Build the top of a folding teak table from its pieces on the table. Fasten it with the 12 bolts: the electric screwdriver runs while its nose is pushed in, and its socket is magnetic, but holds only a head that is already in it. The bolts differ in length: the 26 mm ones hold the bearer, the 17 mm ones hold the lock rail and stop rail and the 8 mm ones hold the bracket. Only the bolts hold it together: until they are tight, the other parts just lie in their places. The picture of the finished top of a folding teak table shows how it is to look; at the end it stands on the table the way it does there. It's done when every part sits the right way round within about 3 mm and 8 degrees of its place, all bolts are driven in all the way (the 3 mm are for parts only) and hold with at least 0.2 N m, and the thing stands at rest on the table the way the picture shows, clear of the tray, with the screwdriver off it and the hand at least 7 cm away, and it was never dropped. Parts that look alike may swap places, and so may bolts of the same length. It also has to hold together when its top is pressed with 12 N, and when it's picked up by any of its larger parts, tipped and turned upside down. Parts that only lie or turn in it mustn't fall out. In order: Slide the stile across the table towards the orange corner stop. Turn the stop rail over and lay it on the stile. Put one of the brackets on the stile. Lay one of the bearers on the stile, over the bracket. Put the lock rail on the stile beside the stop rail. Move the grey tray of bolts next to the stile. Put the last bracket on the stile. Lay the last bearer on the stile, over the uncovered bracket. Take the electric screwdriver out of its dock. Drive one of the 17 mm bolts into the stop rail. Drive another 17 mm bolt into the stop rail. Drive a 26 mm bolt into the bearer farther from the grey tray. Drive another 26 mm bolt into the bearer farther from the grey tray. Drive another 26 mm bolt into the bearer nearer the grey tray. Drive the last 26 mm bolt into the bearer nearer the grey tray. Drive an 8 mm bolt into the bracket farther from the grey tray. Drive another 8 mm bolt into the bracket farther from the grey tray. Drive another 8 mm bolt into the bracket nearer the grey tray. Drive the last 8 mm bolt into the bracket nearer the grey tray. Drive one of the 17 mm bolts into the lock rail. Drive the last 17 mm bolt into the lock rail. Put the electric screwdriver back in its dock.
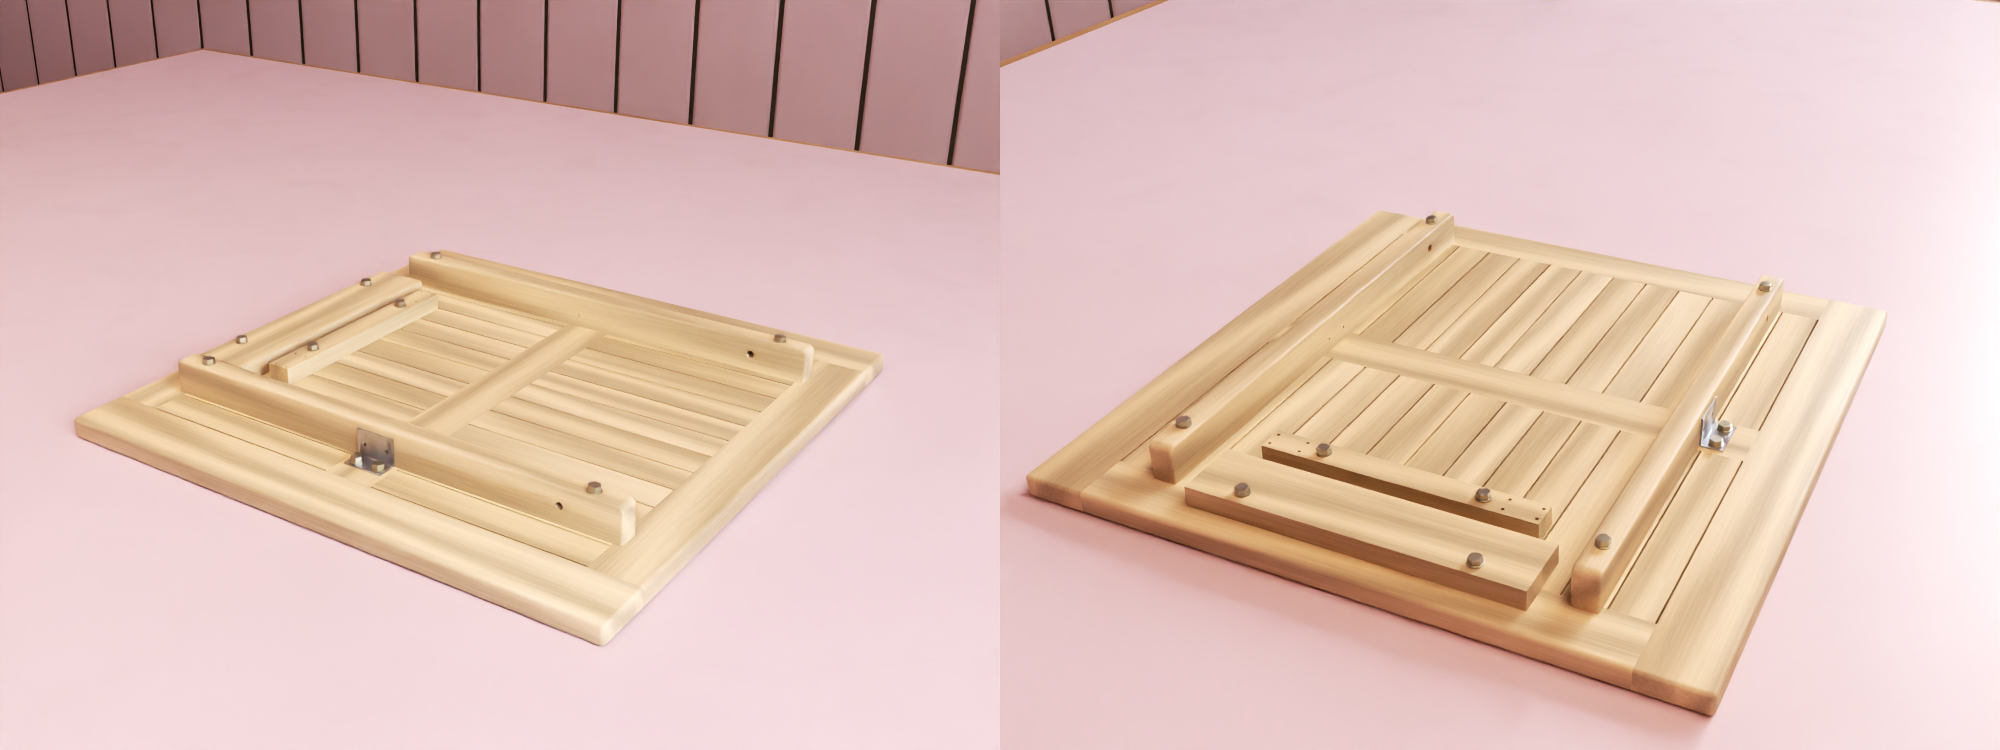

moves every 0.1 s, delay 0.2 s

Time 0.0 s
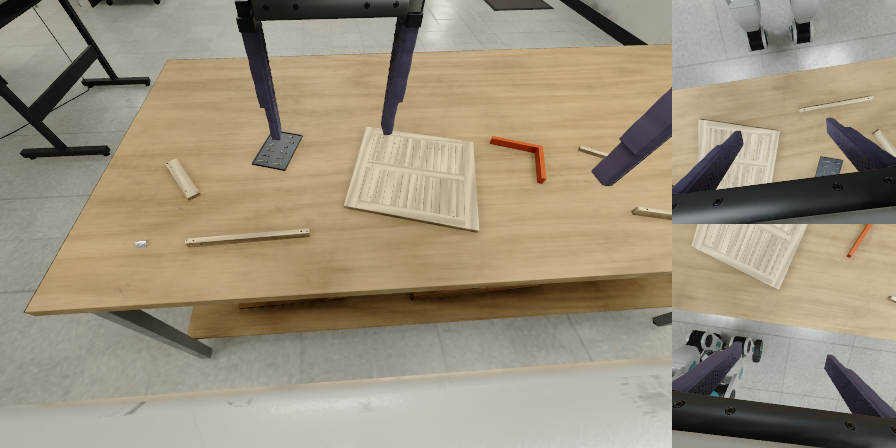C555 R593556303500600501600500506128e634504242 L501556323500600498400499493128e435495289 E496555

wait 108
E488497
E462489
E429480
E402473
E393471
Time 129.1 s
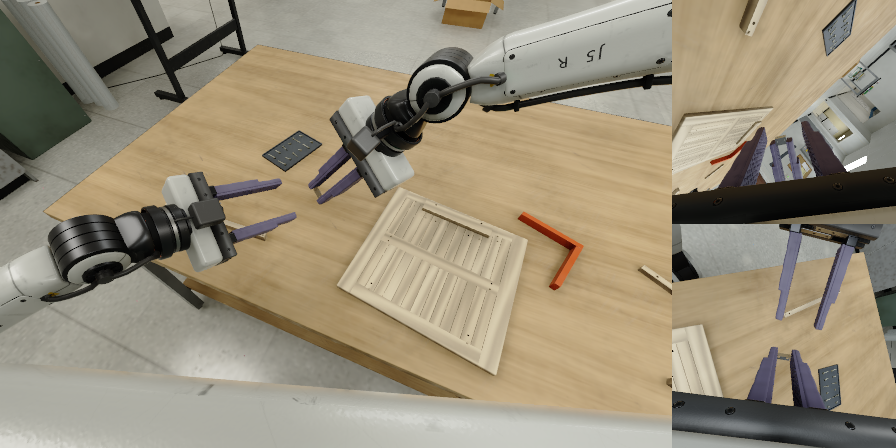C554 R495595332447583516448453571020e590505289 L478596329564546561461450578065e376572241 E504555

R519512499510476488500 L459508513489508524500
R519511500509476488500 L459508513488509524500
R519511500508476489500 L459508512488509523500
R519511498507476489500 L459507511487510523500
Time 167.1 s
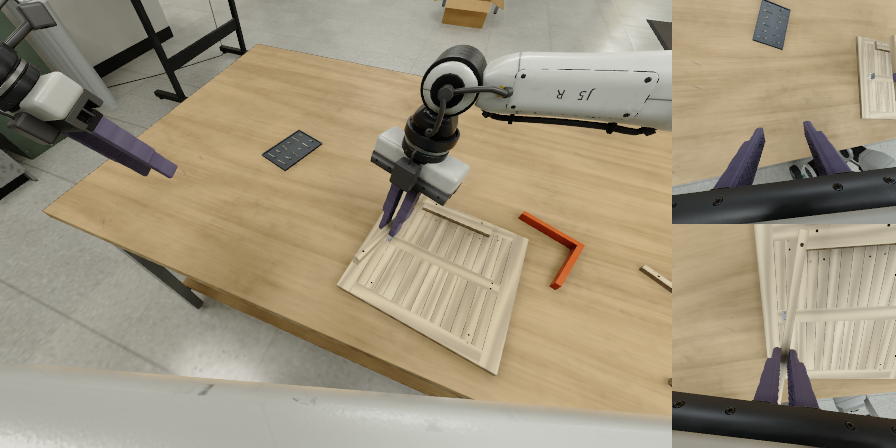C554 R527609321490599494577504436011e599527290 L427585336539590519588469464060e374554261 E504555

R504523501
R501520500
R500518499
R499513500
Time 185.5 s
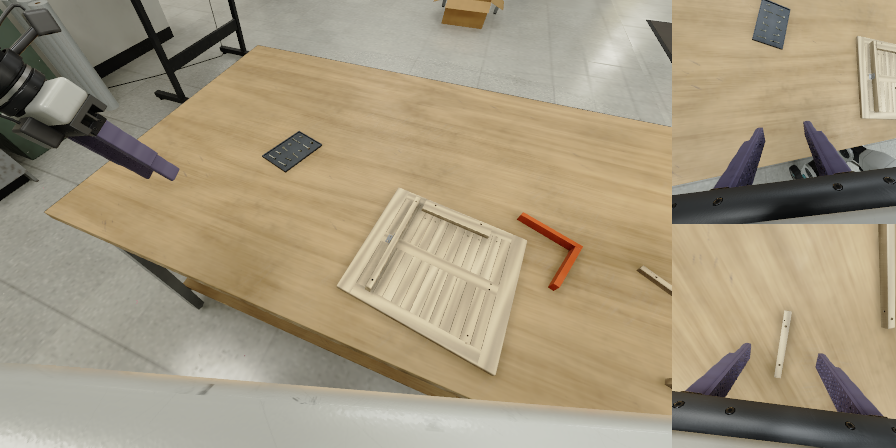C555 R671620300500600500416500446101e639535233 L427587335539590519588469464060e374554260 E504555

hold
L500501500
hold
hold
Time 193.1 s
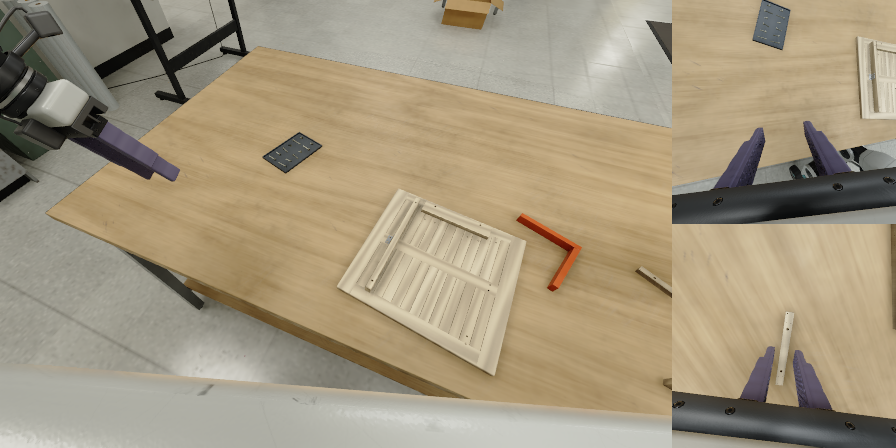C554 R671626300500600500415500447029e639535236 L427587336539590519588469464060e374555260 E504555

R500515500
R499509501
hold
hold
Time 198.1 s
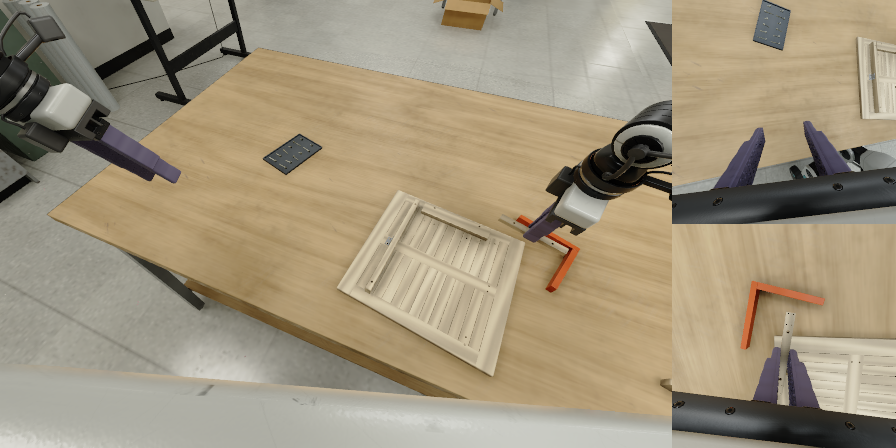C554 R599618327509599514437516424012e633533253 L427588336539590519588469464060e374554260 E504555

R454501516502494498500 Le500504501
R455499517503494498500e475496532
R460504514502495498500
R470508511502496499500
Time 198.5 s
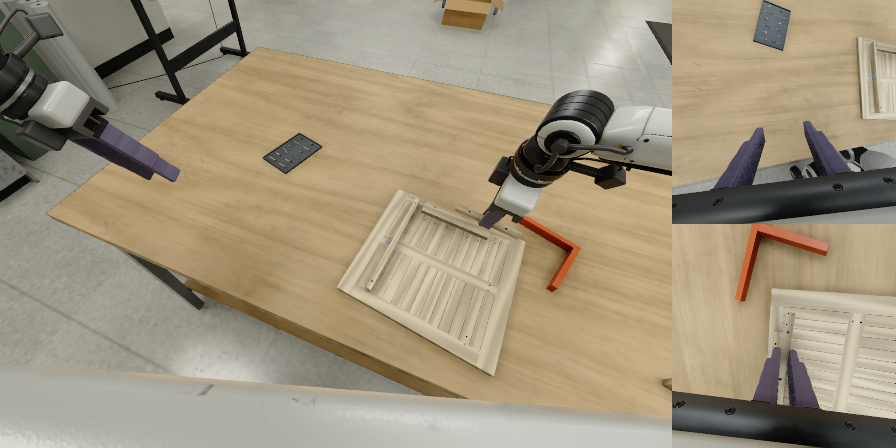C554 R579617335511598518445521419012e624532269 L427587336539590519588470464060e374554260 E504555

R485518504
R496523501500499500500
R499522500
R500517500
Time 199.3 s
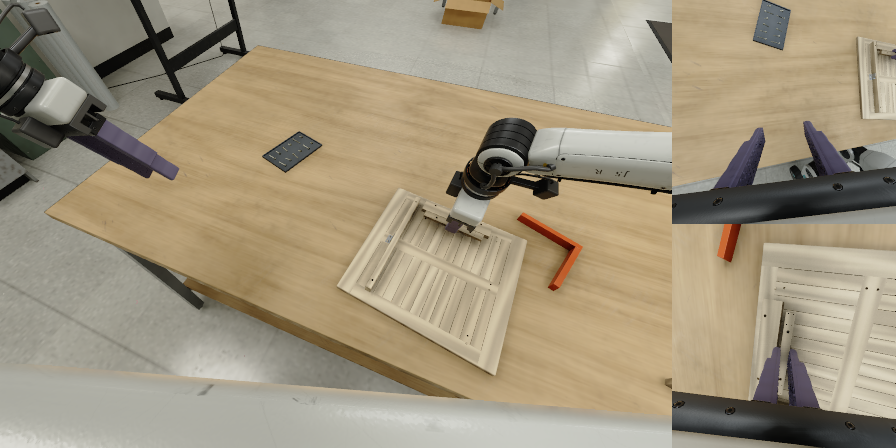C554 R568628338512597520450524417012e614536279 L427586336539590519588470464060e374554260 E504555

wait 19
R501501499
R501502499
R501504499
R500503499
R500502499
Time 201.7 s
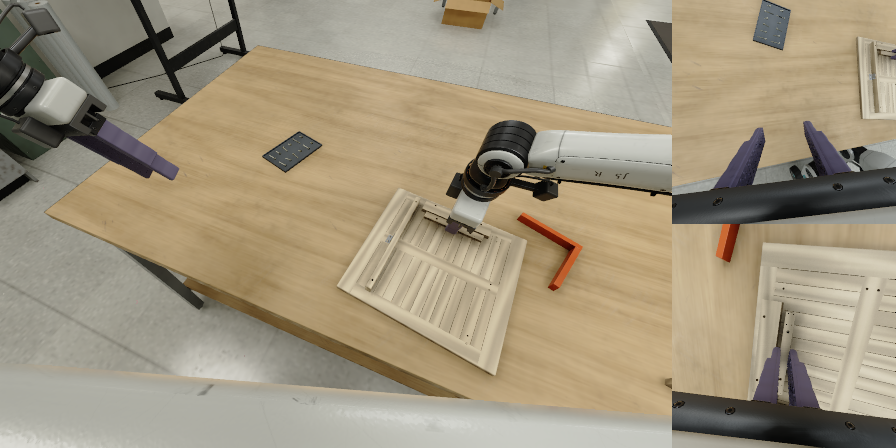C554 R568629338512597520450524417012e615537279 L427586336539590519588469464060e374554260 E504555

hold
hold
hold
hold
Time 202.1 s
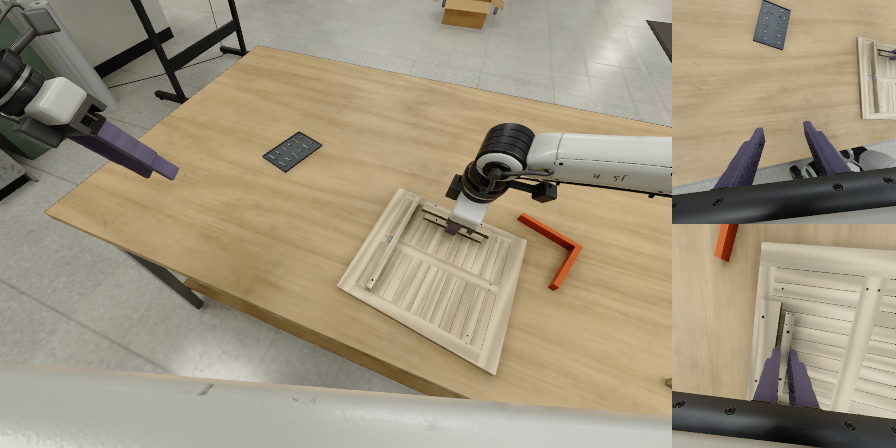C554 R568629338513597520450524417012e615537279 L427586336539590519588469464060e374554260 E504555

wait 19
R500502500500500500514
R500502500500500500513
hold
hold
R500501500
hold
hold
hold
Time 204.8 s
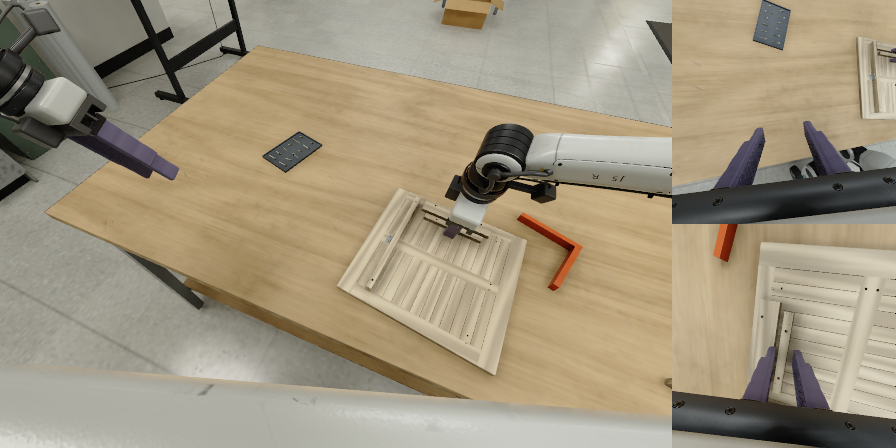C554 R568629338512597520450524417026e615537279 L427586336539590519588469464060e374554260 E504555

hold
hold
R501498501
R500491500
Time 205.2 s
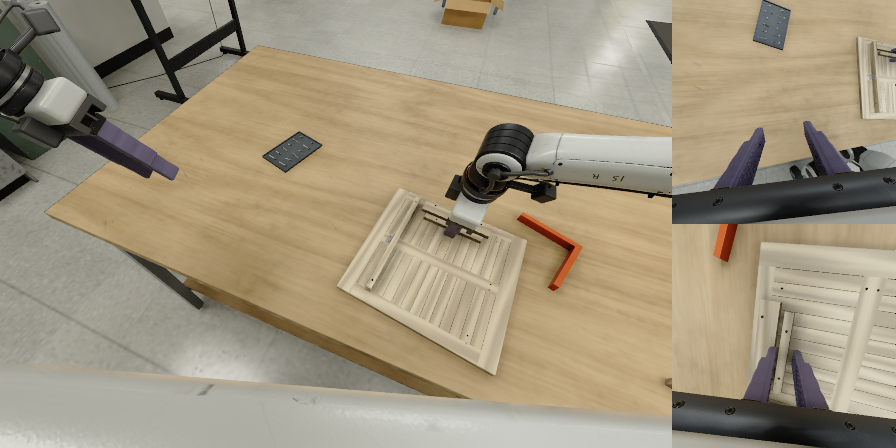C554 R568629338512597520450524417025e615537279 L427586336539590519588469464060e374554260 E504555

R499482500
R500471499
R501464499
R501467500
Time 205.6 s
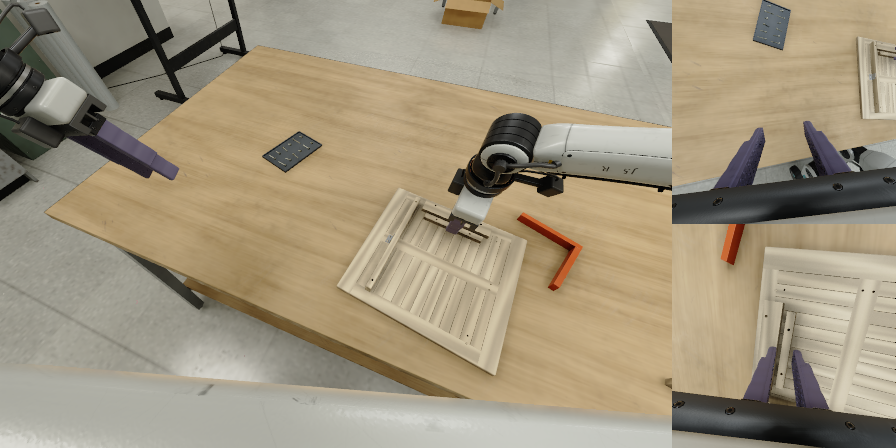C554 R568624338512597520450524417025e615535278 L427586336539590519588469464060e374554260 E504555

R501475500
R500486500
R500494500
hold
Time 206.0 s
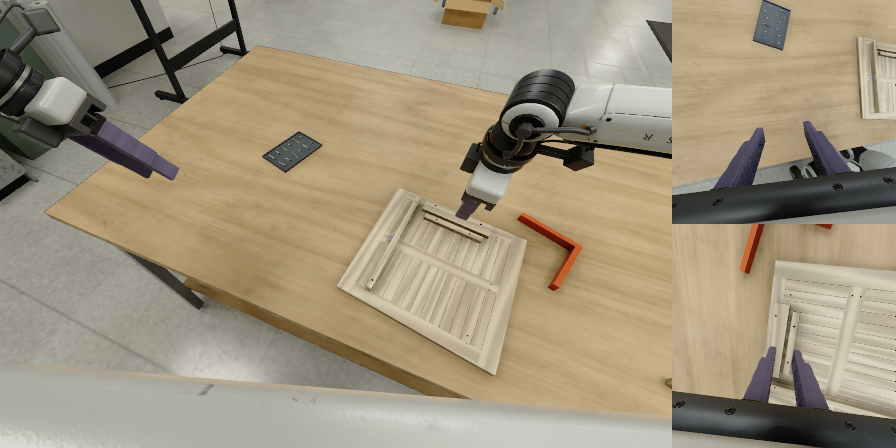C554 R568612337512597520450524417025e617530276 L427586336539590519588469464060e374554260 E504555

R500500500
hold
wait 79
R501500499 L502500500 B500500495
R506500497500502500500e504496496 L506500503500501500500 B500500485
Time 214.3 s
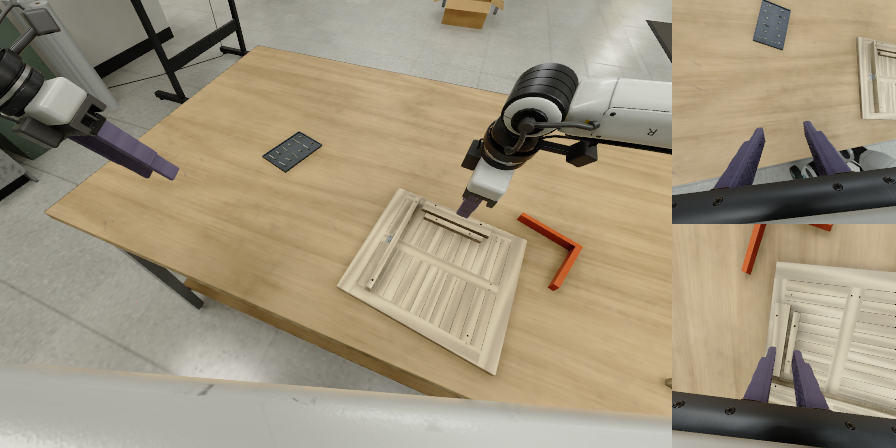C554 R568610337512597520450524417025e617529276 L427586336539590519588469464060e374554260 E504555

R514500493500503500500 L514500508500503500500 B500500471
R520500489500504500500 L520500512500505500500 B500500459
R522501486500505500500 L524500512500505500500 B500500448
R521500487500505500500 L523499512500505501500 B500500440
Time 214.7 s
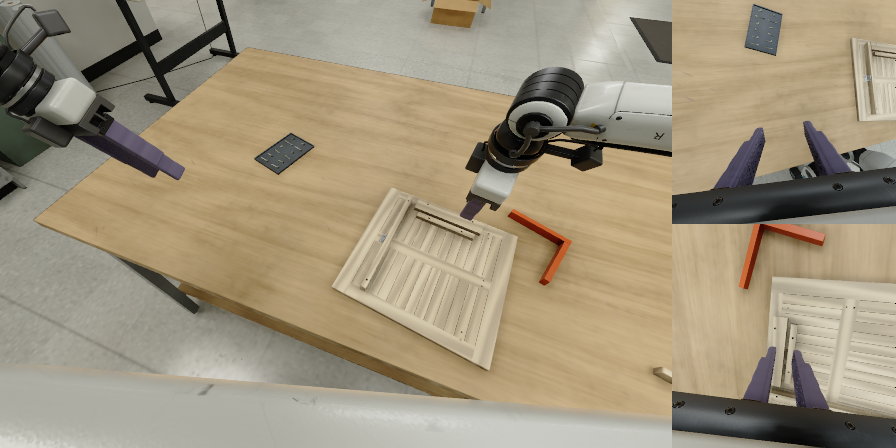C554 R571611336513597520448524418025e619529275 L430587337540590518587469462060e376556263 E504555

R519500488500505500500 L520500510500504501500 B500500433
R516500490500504500500 L517500508501503500500 B500500428
R512500492500503500500 L513500506501503500500 B500500425
R507500494500502500500 L509500504 B500500424
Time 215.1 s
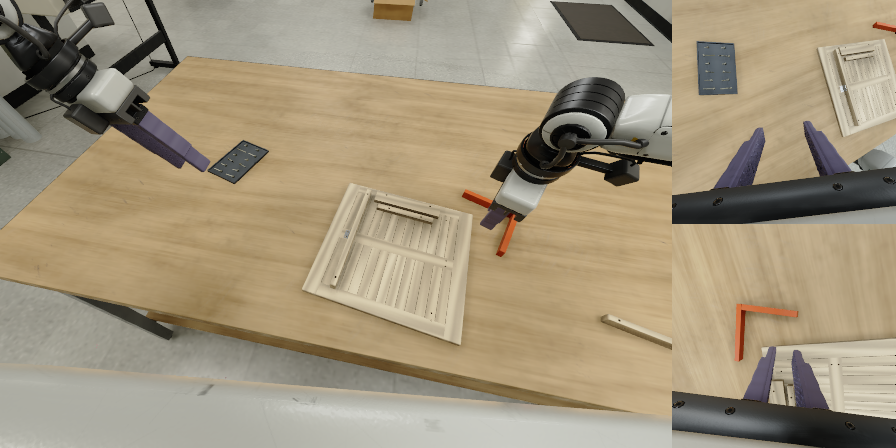C555 R580611330514597519442524422025e625529267 L439587342540590515584470456060e383558273 E504555

R503500497 L504500502500501500500 B500500427
R499500500 L499499499500500499500 B500500432
R495499504499499500500 L494499497500499499500 B500500438
R491499507499498500500 L489500495501497500500 B500500447
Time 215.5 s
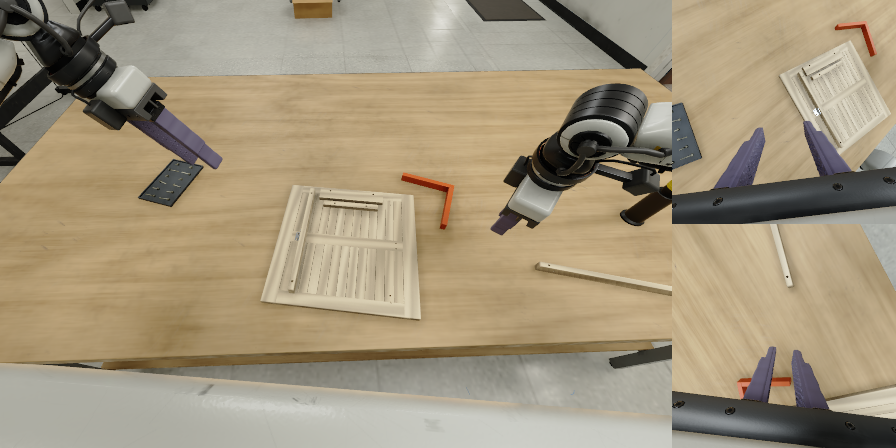C555 R584611328515597519439524424025e627530264 L443587344541590514583470453060e385559276 E504555

R487500509500497500500 L485500494501496500500 B500500457
R483500511500496500500 L481500491500496500500 B500500469
R480500513500495500500 L478500489500495500500 B500500481
R477500513500494499500 L476501488500495500500
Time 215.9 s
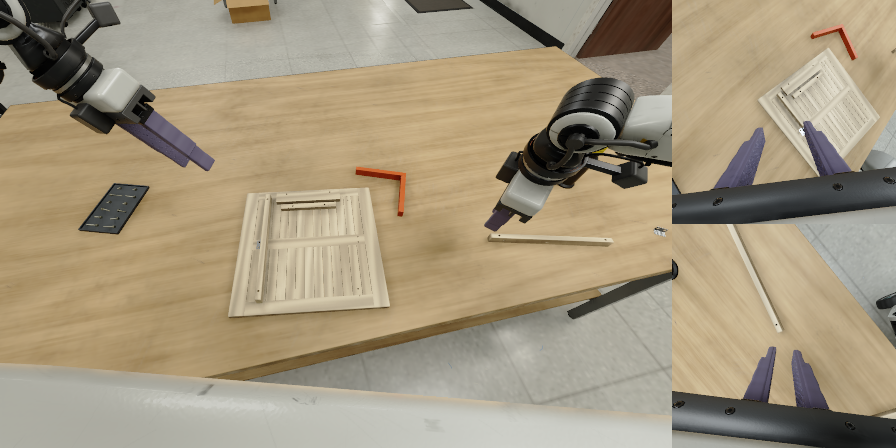C555 R580611330514597519441523422025e625529267 L439587342540590516584470456060e382558272 E504555

R478500512500495499500 L477501488500495500500
R483500510500496500500 L483500490500496500500
R491500506 L491500494
R496500503e497496502 L496500497
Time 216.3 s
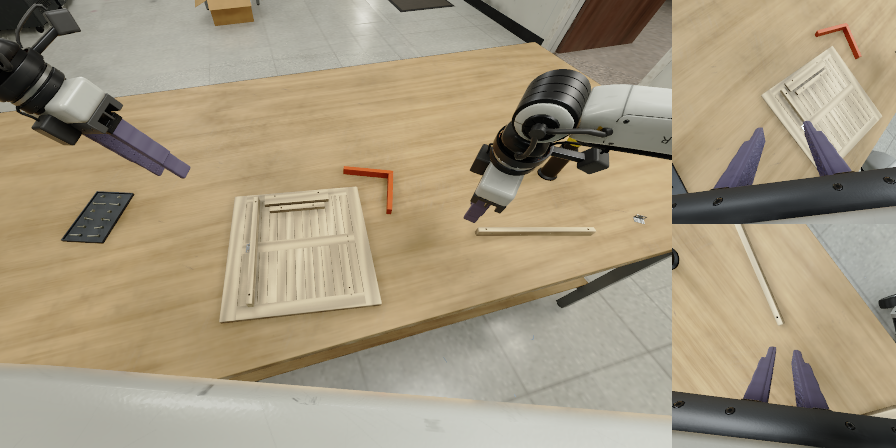C554 R572611335513597519447523418025e619530275 L431587338539590518587470461060e375555262 E504555

Le500502500
hold
L501499500
hold
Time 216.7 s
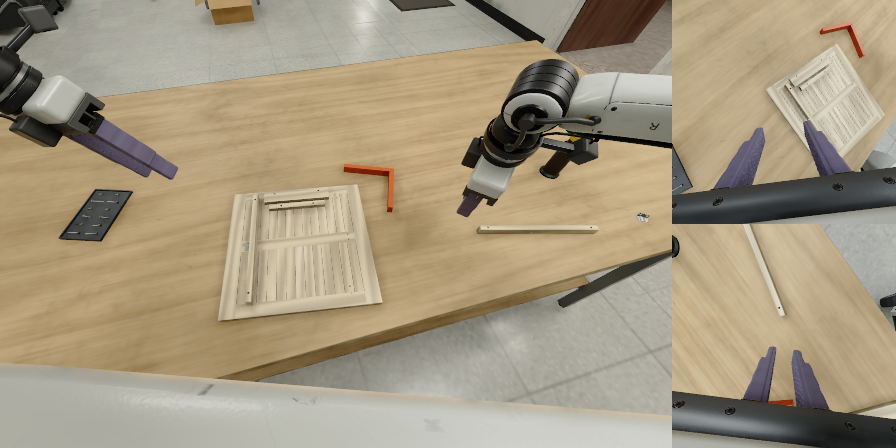C555 R568610338513597520449523417025e617527277 L427586335539590519588470464060e374554260 E504555

hold
hold
hold
hold
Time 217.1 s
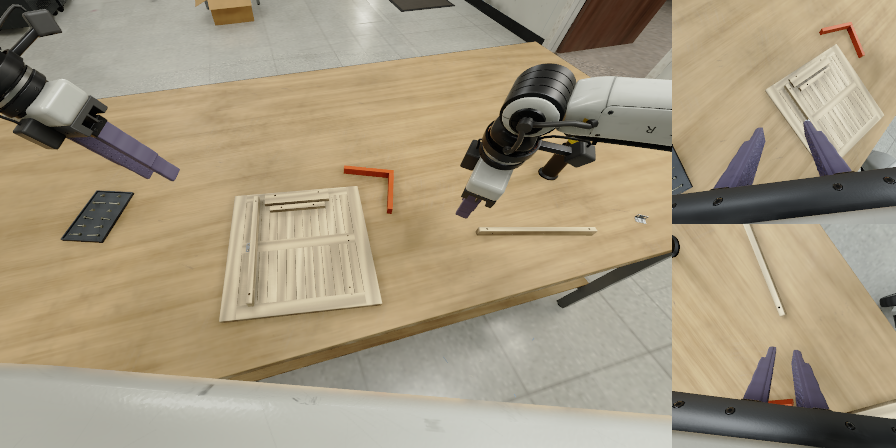C554 R568611338512597520449523417025e617527277 L427587336539590519588470464060e374554260 E504555

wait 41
L494503501499499501540
L484507503498498502540
L472512505497497504540
L462516506495496506540
L456519508495495507540
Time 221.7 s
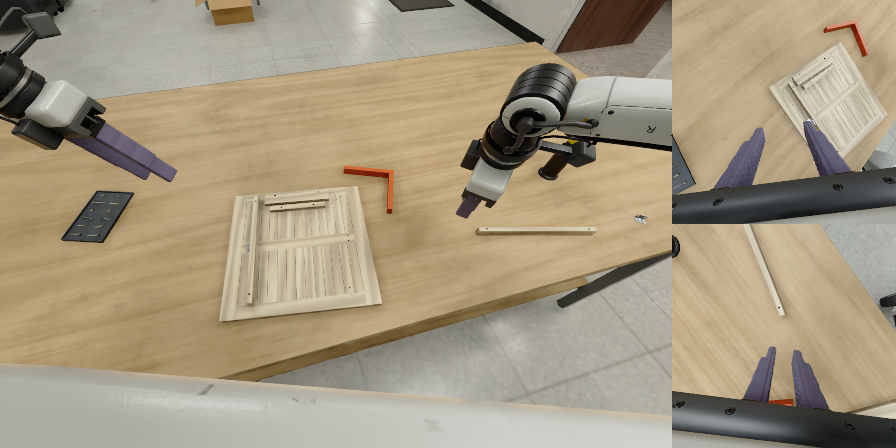C554 R568611338512597520449523417025e617527277 L424588336537591519589471465060e373554260 E504555

L453521509495495507528
L452523508495495507500
L451525507495494508500
L450526507495494508500
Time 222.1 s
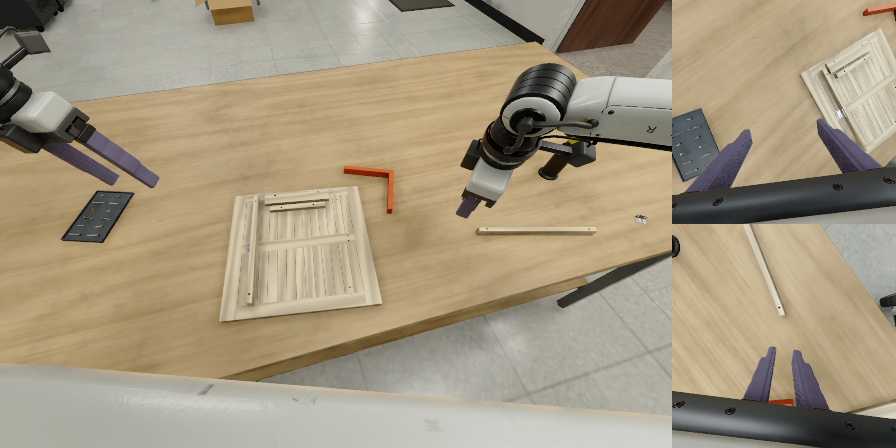C555 R568611338512597520449523417025e617527277 L408595339529595515593476472100e374553260 E504555

L449525509495494508500
L450524511496495509500
L453522510496495509500
L457520509496494509500
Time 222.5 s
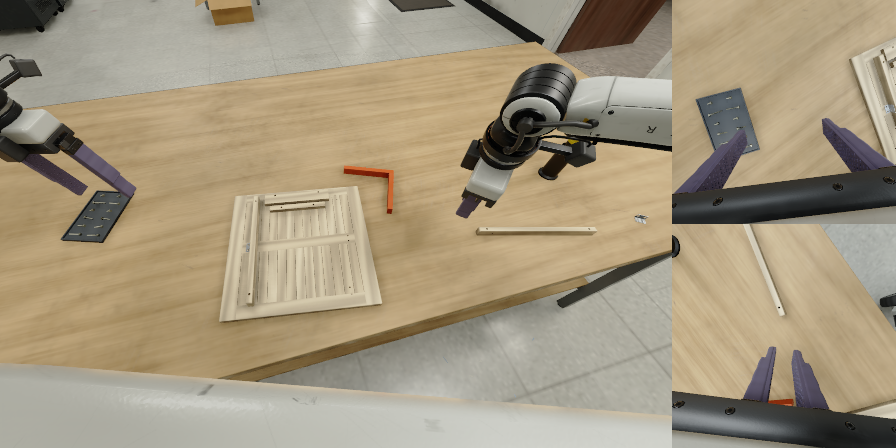C554 R568611338512597520449523417025e617527277 L384607343517598508597485483116e376554265 E504555

L460519510497494508500
L469515508498496507500
L481509505
L491504503500499503500
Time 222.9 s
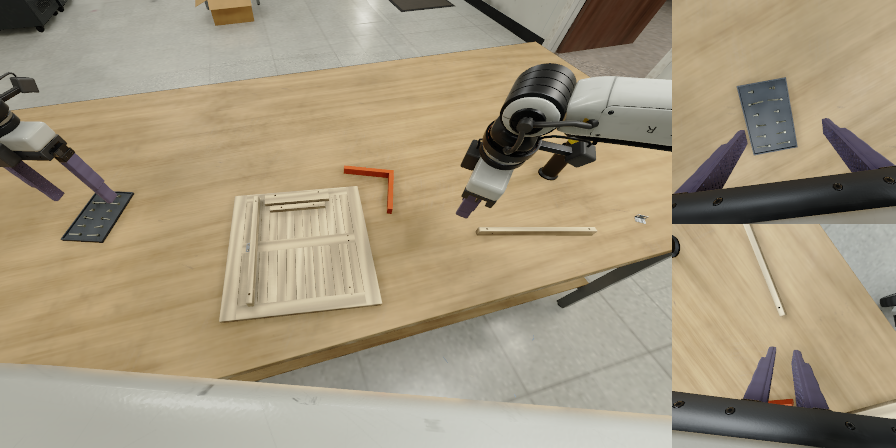C554 R568611338512597520449523417025e617527277 L364616346505600502600495492116e382554274 E504555

hold
hold
hold
hold
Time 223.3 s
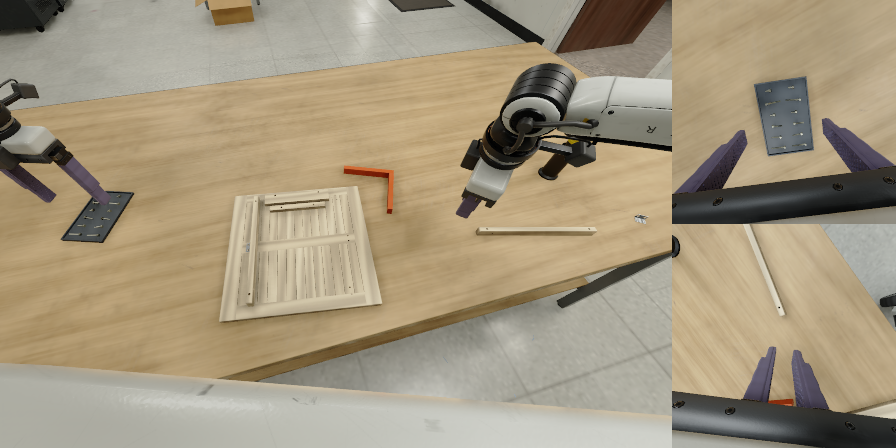C554 R568611338512597520449523417025e617527277 L359619348501600501600499494116e384553277 E504555

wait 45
L500500500500500500497
L501506500500500500508
L502513501
L502521501
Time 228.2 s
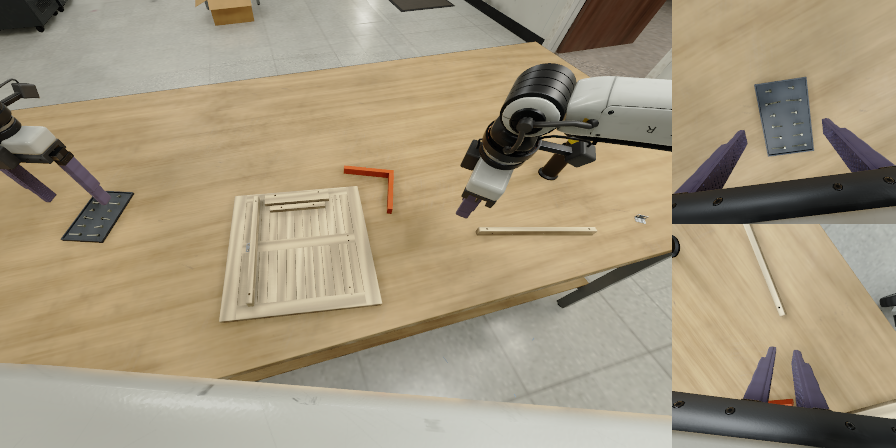C554 R568611338512597520449523417025e617527277 L359619348501600501600499494116e384553277 E504555

L501527501500500500497
L500525501
L501519501
L501513500500500500508
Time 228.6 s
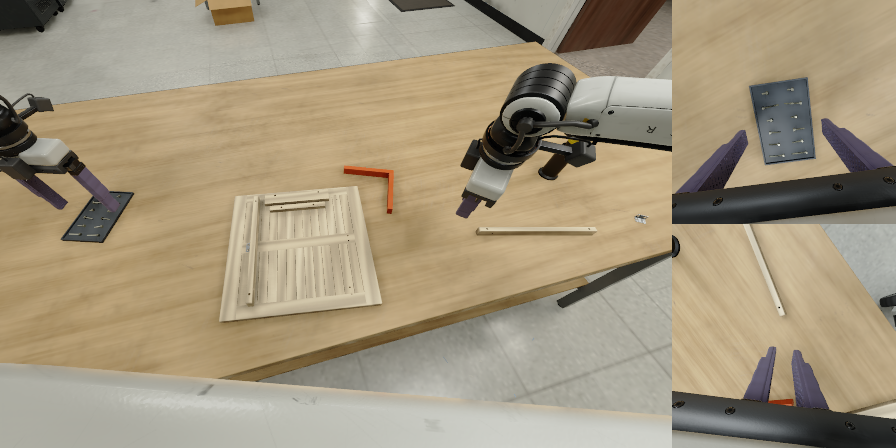C554 R568611338512597520449523417025e617527277 L360627348501600501600499494114e386556278 E504555

L500508500
L500504500501500500497
hold
L500500500500500500500
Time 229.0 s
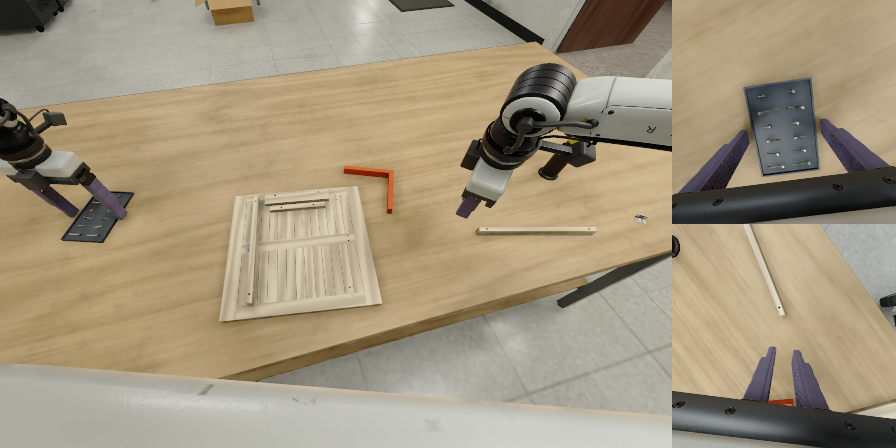C554 R568611338512597520449523417025e617527277 L360633348501600501600499494110e388558279 E504555

hold
hold
L500500500500500500497
hold
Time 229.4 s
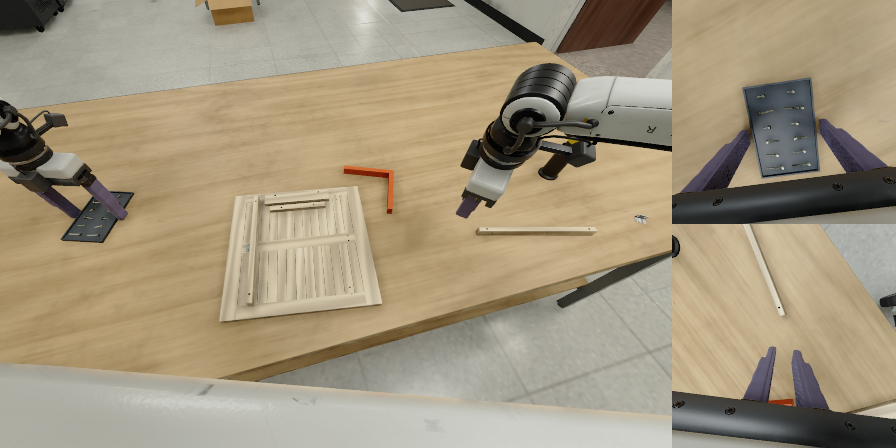C555 R568611338512597520449523417025e617527277 L360634348501600501600499494107e387558279 E504555

L501500501500500500497
hold
L500500500500500500497
hold
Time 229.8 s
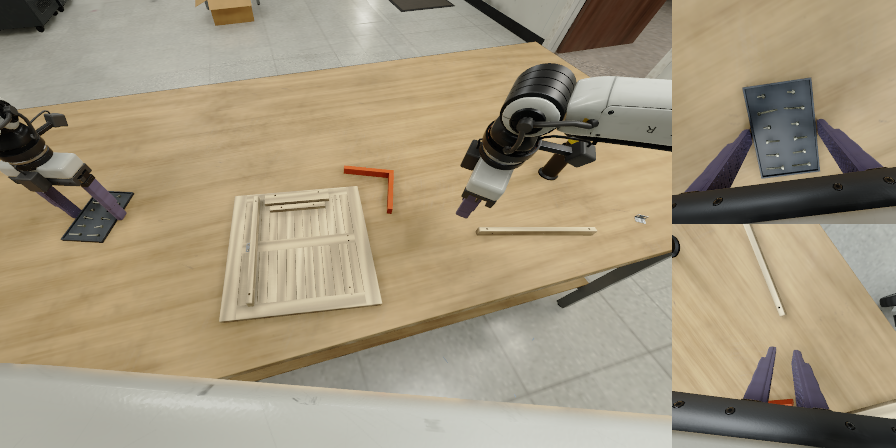C554 R568611338512597520449523417025e617527277 L360634348501600501600499494101e387558279 E504555

L500500500500500500497
hold
L500500500500500500497
hold
